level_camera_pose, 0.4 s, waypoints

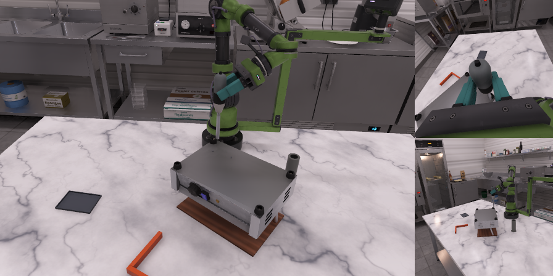R 45 330 781, -83 52 -17, -20 0 98, 36. Camera 666, 1 53 85, 100 -2 0
R511583445417552483480500598036

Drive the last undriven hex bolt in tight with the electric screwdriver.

R510583445417552483480500598000
